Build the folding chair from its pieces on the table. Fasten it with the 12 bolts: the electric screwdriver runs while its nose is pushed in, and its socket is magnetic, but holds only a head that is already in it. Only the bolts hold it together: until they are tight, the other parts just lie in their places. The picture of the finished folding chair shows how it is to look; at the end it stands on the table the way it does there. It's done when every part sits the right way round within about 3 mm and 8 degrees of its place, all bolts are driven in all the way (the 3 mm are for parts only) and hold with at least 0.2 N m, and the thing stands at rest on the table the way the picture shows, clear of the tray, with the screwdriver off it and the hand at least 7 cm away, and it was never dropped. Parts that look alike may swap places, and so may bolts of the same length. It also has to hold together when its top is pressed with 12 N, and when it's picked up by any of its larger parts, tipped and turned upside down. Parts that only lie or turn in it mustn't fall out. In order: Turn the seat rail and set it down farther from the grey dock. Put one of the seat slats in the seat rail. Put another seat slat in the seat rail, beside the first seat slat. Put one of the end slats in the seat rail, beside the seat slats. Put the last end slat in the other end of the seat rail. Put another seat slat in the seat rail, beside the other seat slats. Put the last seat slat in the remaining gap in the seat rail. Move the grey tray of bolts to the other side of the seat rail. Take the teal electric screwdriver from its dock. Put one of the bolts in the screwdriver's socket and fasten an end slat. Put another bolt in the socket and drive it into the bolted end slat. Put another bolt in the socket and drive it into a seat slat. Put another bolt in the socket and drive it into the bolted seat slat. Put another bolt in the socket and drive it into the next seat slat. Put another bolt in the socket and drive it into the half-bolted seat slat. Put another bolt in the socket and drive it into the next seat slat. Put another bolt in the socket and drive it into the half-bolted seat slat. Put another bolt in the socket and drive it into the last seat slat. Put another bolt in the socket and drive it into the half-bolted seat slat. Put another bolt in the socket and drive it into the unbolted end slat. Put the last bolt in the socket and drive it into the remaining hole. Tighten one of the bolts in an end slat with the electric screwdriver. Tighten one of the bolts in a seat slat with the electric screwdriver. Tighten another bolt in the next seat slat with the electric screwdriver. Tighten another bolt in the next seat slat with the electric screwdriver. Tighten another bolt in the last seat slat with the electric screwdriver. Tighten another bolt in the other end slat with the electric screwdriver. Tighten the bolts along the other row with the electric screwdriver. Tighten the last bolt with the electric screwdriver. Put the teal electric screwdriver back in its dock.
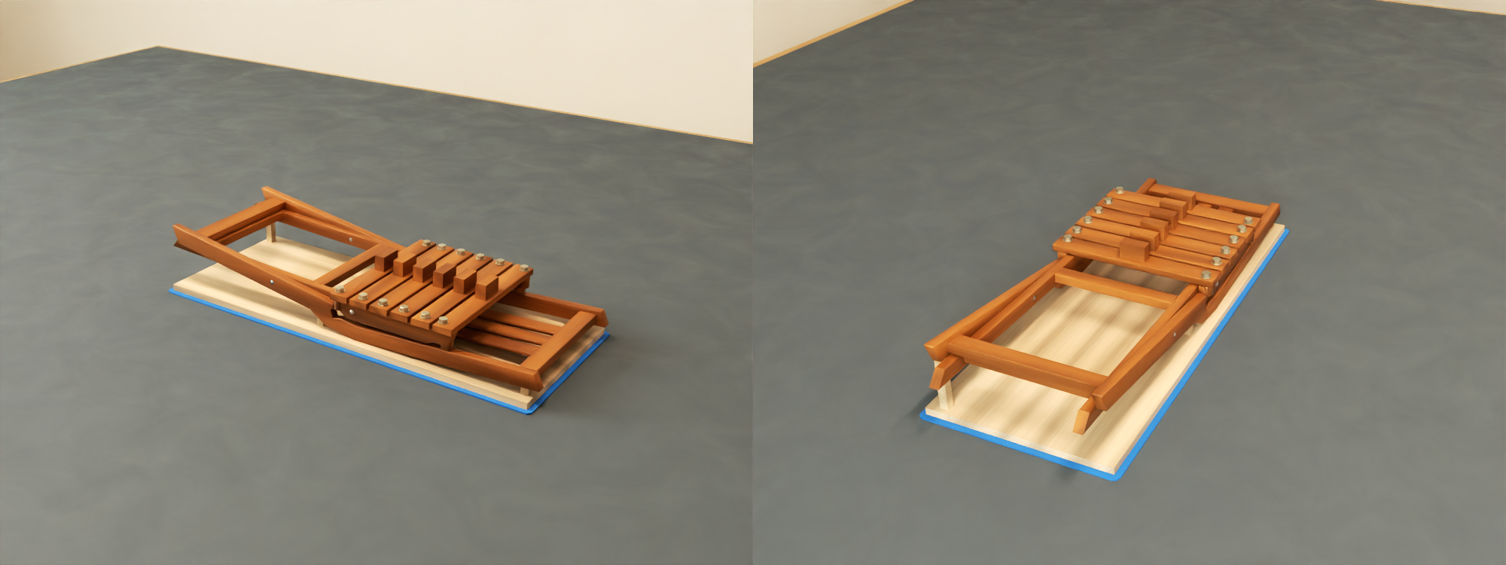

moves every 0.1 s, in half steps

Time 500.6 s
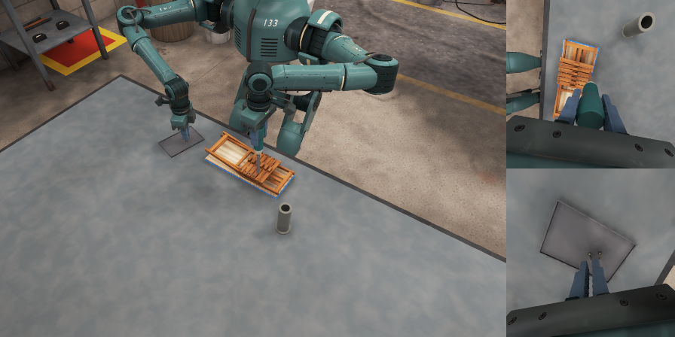C550 R438730485500600500516500599007e396647540 L504681432501600500444501417034e579629437

hold
hold
hold
hold
hold
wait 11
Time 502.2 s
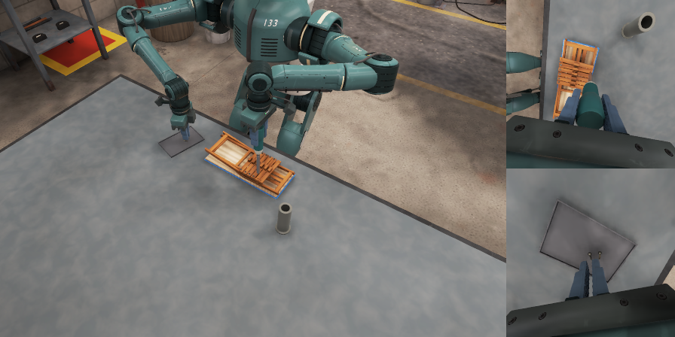C550 R438730485500600500516500599007e396647540 L504681432501600500444501417034e579629437

R500502500 L500502500
R500506500 L500506500
R500514498 L500512502
R500520498 L498516502
R500522500 L498518502
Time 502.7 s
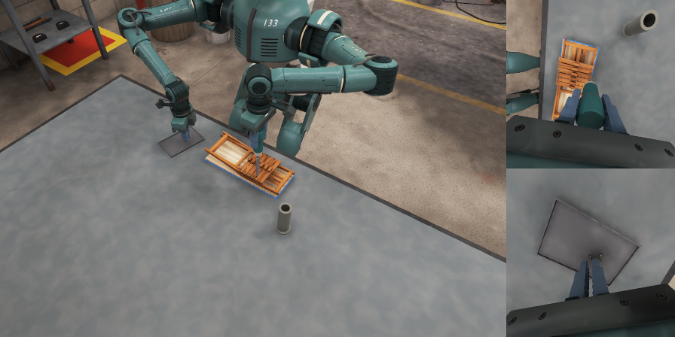C550 R438733484500600500516500599007e396648539 L504684432501600500444501417034e579630437

R502520500500502500500 L500516502
R502516500 L500512500
R500510500 L500508500
L500506500
hold
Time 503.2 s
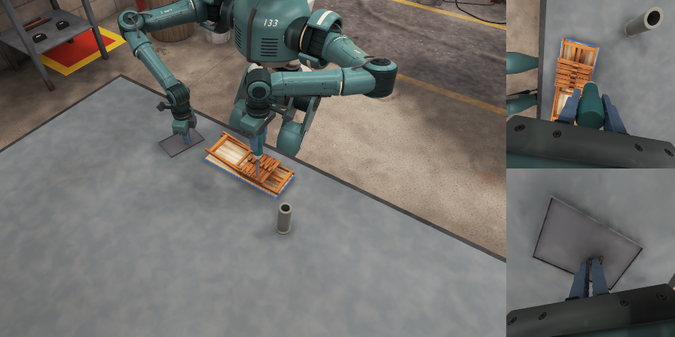C550 R439736484500600500517500599007e397650539 L504688432501600500444501417034e579632437

L500502500
R500504500500500500493
hold
hold
hold
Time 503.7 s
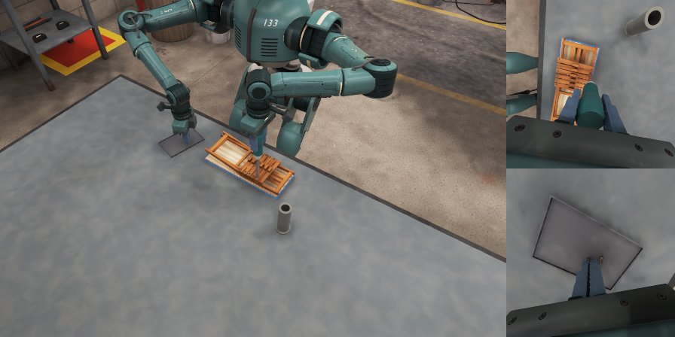C550 R439736484500600500517500599002e397650539 L504688432501600500444501417034e579632437

hold
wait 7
R500500500
R500494500
R500486500
R500476502 L498498502
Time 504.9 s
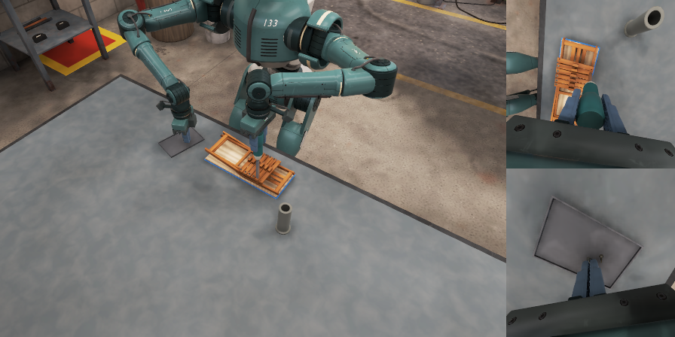C550 R439734484500600500517500599002e397650539 L504688432501600500444501417034e579632437

R500474502
R498476500
R498484500 L500502500
R500492500
L500502500
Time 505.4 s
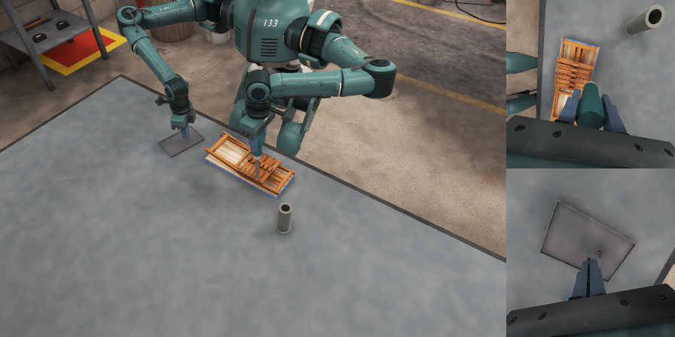C550 R438730485500600500517500599002e396647540 L504688432501600500444501417034e579632437

hold
L500500500
L500500500
hold
L500500500
hold
L500502500
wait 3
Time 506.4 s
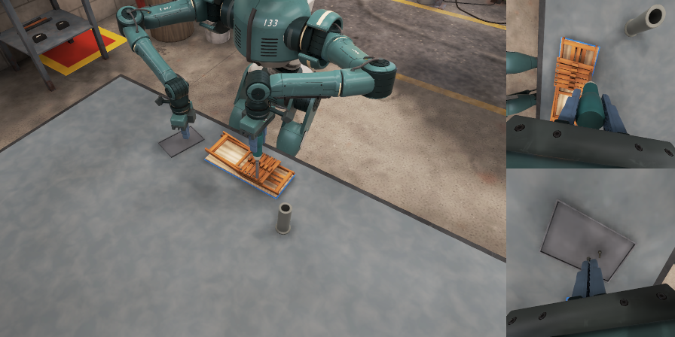C550 R438730485500600500517500599002e396647540 L504689432501600500444501417034e579632437

hold
hold
hold
hold
hold
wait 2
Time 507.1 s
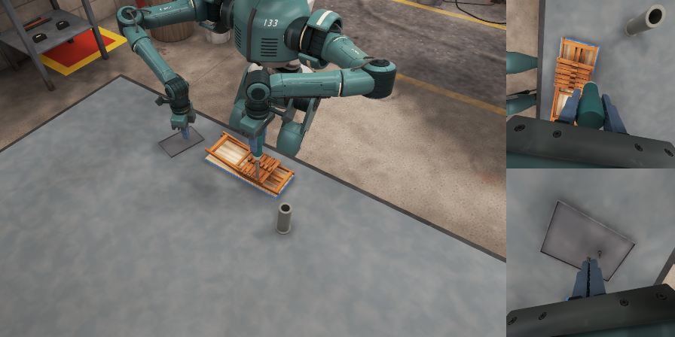C550 R438730485500600500517500599002e396647540 L504689432501600500444501417034e579632437

L502500500
L502498500
L500496500
L500494500
hold
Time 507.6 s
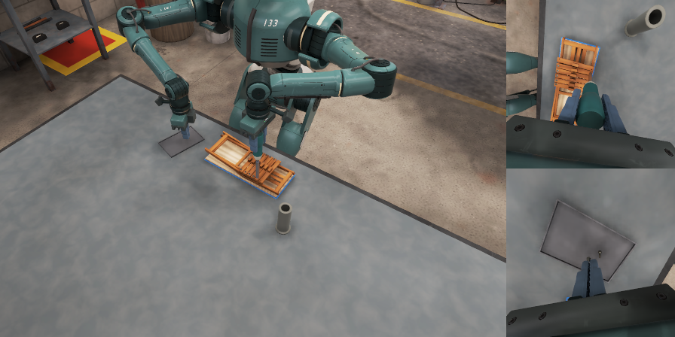C550 R438730485500600500517500599002e396647540 L504688432501600500444501417034e579632437

L500498500
L500500500
L500502500
hold
L500500500
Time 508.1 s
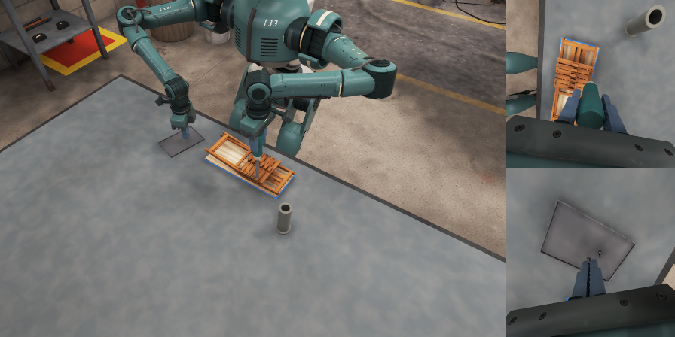C550 R438730485500600500517500599002e396647540 L504689432501600500444501417034e579632437

hold
L500500500
hold
hold
hold
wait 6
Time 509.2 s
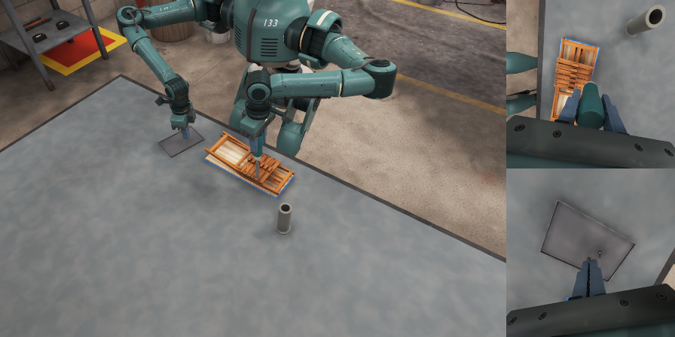C550 R438730485500600500517500599002e396647540 L504689432501600500444501417034e579632437

hold
hold
R502498498500496500500 L500502500
R507488495498486498500 L500508500
R516476491497474493500 L500512500
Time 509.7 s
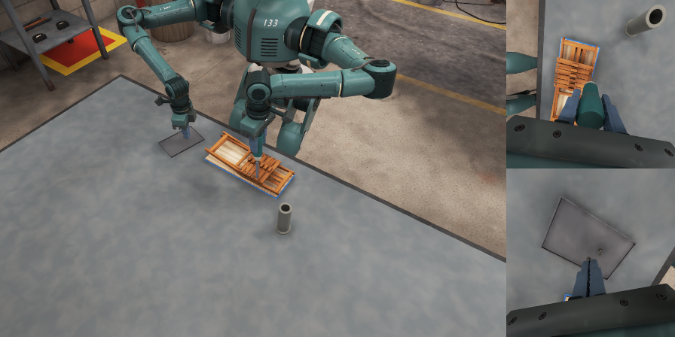C550 R439728484501600499510500599002e396647540 L504689432501600500444501417034e579632437

R527462486494456489500
R540454481488438486500e500484502 L500510500
R551452474483420483500
R558456471477410482500
R560468470472406483500
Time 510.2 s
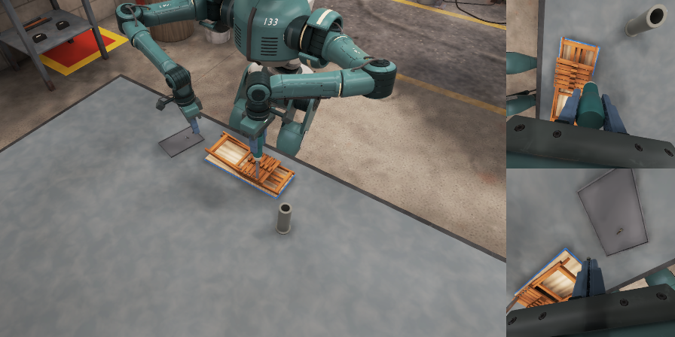C550 R452717478518598491449517584002e396644540 L504690432501600500444501417034e579632436

R558480467468406484500
R558492467464406486500 L500508500
R558496467459408489500
R560498470453410490500
R560496470451412491500
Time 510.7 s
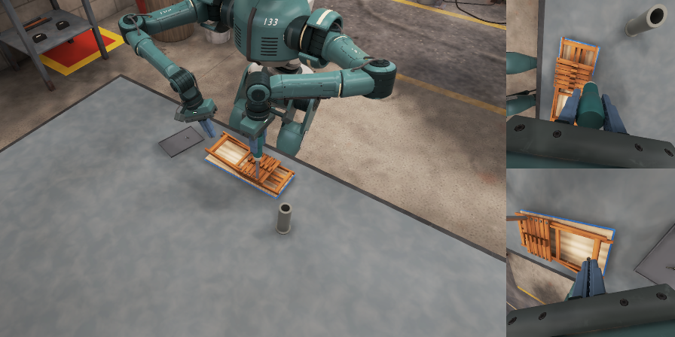C550 R467715470540590482410542510002e398652537 L504690432501600500444501417034e579632436

R558498469446414495500 L500510500
R558500467442416496500e511536486
R560506470440420498500 Le502504502
R558512469437424499500
R556518471437430501500
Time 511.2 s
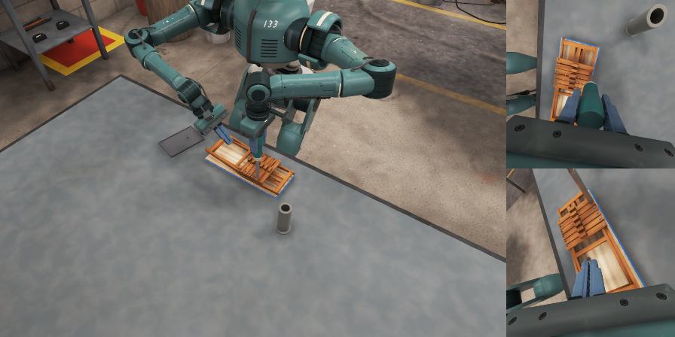C550 R483716462558577473434526430002e401663533 L504690432501600500444501417034e579632437

R551530474443442502500 L500510500
R547534476455456500500 L500510500
R538536478467470500500
R527532482482484501500 L500504500
R518526487 L500500500
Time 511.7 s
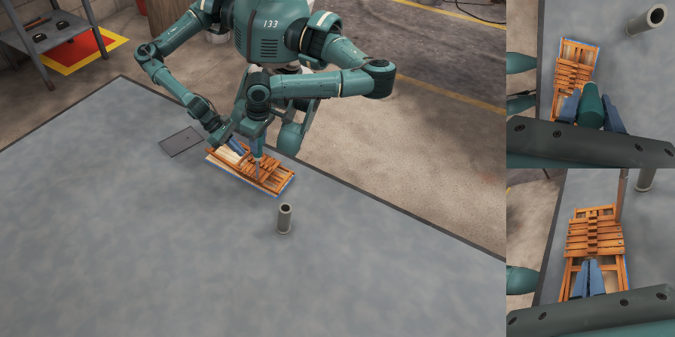C550 R493724457567568470458500409002e407675530 L504690432501600500444501417034e579632437

R510520492 L500500500
R505514497
R502510500 L500502500
hold
hold
hold
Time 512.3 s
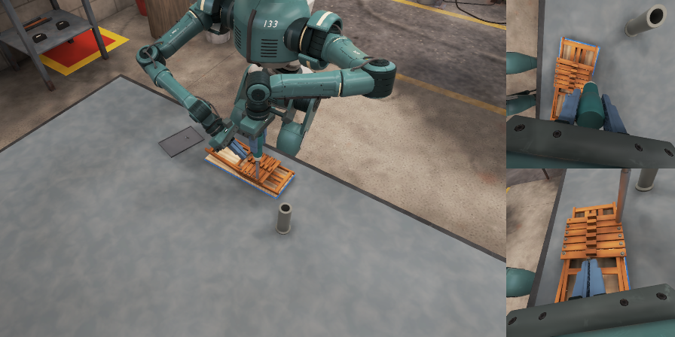C550 R494726456567568469458500409002e409677529 L504689432501600500444501417034e579632437

hold
hold
hold
hold
hold
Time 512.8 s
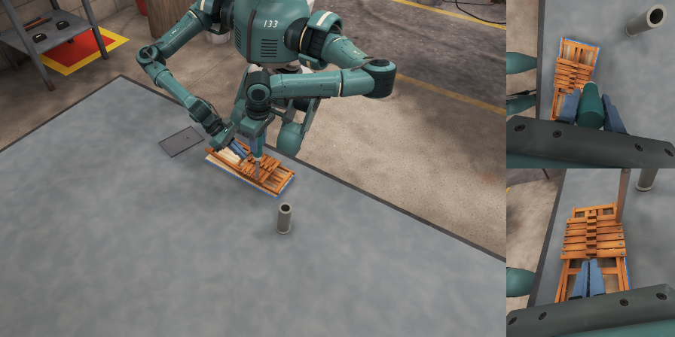C550 R494726456567568469458500409002e409677529 L504689432501600500444501417034e579632437

hold
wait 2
L500506500
L500512500
L500514500
hold
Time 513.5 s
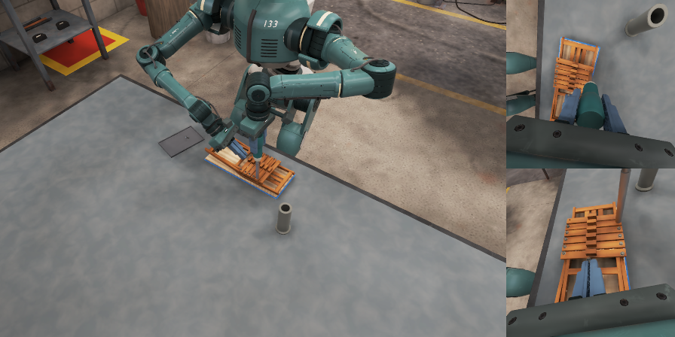C550 R494726456567568469458500409002e409677529 L504690433501600500444500417034e579632437

hold
L500508498
hold
hold
hold
